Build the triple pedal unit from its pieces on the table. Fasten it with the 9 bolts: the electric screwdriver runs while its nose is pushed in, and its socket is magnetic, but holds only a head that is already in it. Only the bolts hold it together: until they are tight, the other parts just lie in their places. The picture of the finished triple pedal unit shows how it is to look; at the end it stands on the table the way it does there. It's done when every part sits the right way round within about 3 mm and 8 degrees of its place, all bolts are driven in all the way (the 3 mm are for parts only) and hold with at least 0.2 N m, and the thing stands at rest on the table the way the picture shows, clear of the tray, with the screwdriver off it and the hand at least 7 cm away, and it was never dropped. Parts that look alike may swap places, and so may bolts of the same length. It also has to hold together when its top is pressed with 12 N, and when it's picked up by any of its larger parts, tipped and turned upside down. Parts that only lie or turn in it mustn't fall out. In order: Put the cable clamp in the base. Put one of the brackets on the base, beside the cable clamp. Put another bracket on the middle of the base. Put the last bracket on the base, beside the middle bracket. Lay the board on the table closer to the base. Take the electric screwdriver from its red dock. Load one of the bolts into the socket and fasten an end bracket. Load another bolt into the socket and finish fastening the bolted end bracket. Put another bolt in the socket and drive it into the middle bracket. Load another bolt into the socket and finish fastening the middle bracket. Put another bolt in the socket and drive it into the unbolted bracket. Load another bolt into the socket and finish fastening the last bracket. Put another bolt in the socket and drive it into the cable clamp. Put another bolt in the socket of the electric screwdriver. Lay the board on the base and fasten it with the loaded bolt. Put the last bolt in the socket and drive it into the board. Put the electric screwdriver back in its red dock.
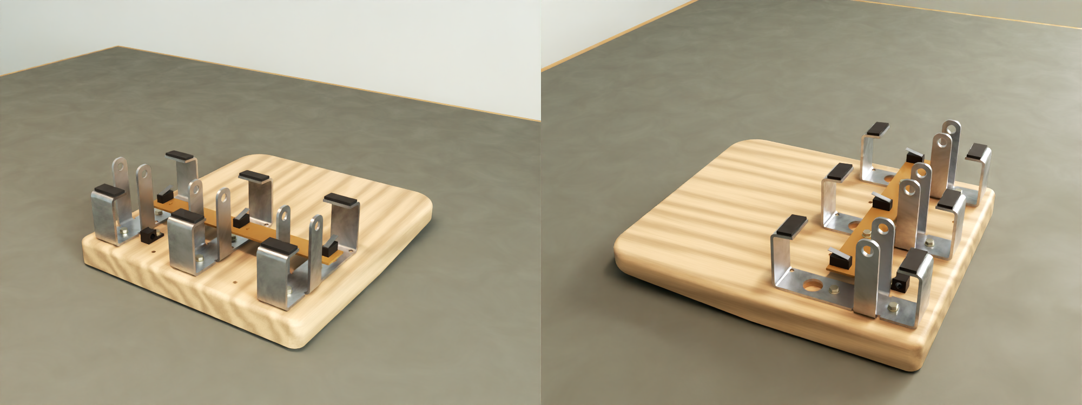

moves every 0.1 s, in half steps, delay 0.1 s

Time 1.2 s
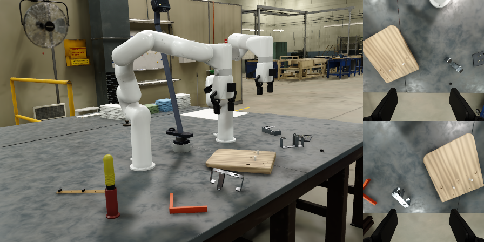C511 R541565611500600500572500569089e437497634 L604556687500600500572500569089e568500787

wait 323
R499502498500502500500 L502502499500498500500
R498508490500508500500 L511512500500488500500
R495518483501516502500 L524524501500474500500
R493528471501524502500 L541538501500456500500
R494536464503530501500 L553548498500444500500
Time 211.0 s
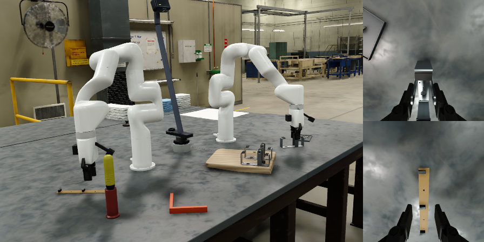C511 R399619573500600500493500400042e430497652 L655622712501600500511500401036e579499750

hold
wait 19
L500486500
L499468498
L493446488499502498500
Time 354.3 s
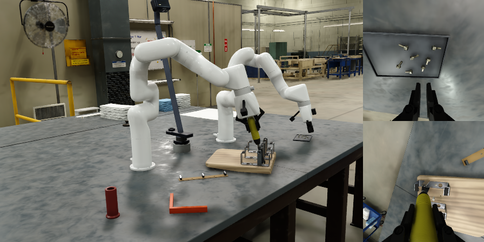C511 R575586617526596490410528533032e460498643 L694625760523597489543500590011e598506776

R500502500 L487514501498516501500
L490514502498516501500
L493514503500512500500
R498500501 L496514500500508500500
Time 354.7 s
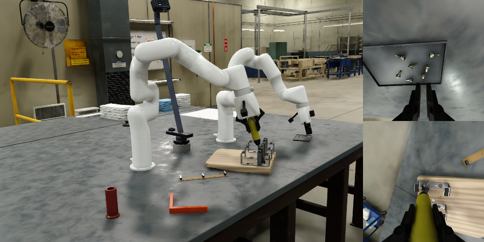C511 R575587617526596490410528533032e460498643 L692628761522597486552501585011e598507778

R496500501 L498516501500504500500
R494500502 L499514503
R494500502 L500508500
R496500500 L500506500
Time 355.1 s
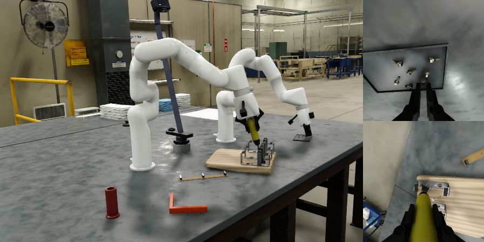C511 R574587618526596491410528533032e460498643 L692631761521597486555500584011e600508779

R497500497 L500508500500500500489
R505498496500500506500
R517498493503500514500 L500502500
R524496490506500519500
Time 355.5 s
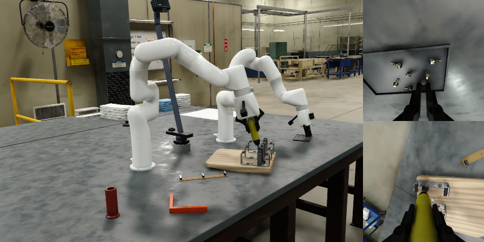C511 R575587617524597491409526533032e460498643 L692632761521597486555500584005e601509780

R529494486506502521500
R532494487506502521500
R533496487506500521500
R528498489507500517500
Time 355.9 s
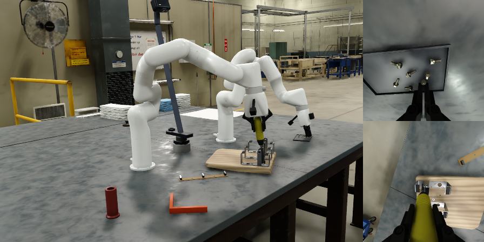C511 R581586615511599495407512535032e471502637 L692632761521597486555500584003e601509780

R519500493504500511500
R509498496
hold
R502496499498500501500
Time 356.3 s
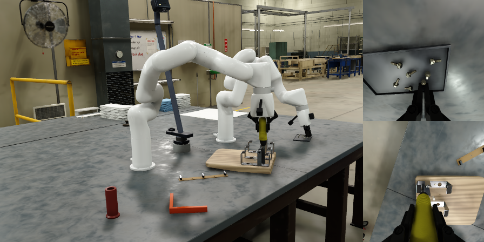C511 R585587614502600499406503535032e479507633 L692632761521597486555500584003e601509780

hold
hold
hold
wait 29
R501500497 L500492500
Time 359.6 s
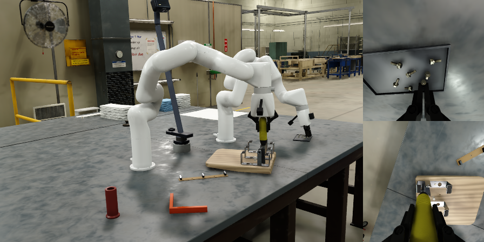C511 R585586614502600499406502535032e480507633 L692632761521597486555500584003e601509780

R502504499 L497476499
R502506499 L492458490503508503500e472482494
R502506499 L477456470509526507500
R502508499 L462462455516542513500
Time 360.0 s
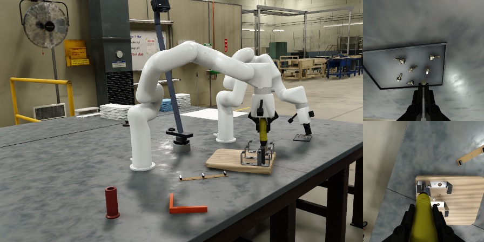C511 R585587614502600499406502535032e480507633 L691628760521597486556500583003e598507779

R499510498 L452476444519550516500
R499512498 L447484442522556517500
R499512498 L443488443522558517500
R499512498 L447486444521560515500
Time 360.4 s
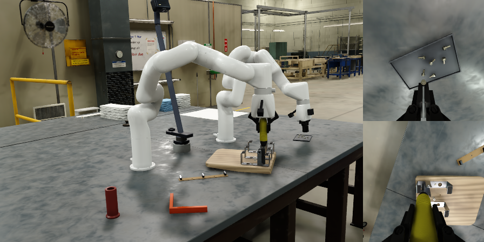C511 R585588614501600499406501535032e481507632 L682622749508600494581498559003e592503773

R499512498 L451488448520560512500
R499514498 L455490453518562508500e487494484
R497514499 L462494459514560503500
R497514499 L465494462513560501500
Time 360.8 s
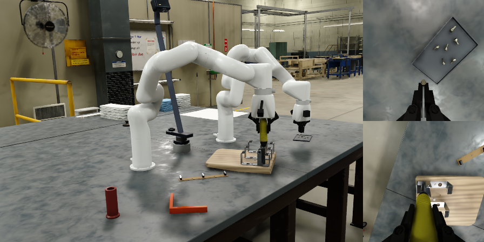C511 R585588614501600499406501535032e481508632 L672620739500600505597499524003e589501767

R499514498 L467494461513562499500
R499516498 L469492461510562498500
L470494462510562498500
L472494462509562496500
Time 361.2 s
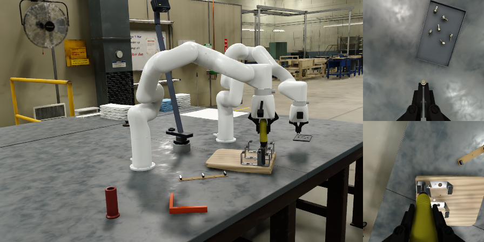C511 R585588614501600499406501535032e481508632 L664618730505599515596499474003e584499763

R499514498 L469496465509562496500
L471492464507562495500
R499516498 L473492465504562494500
L474494467502562495500
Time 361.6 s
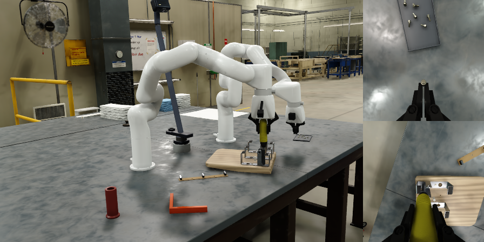C511 R585589614501600499406501535032e481508632 L658617723515597517575500433003e576497757

L474494467502562495500
L475494469501562493500
L475494469501562493500
L474494472502562495500
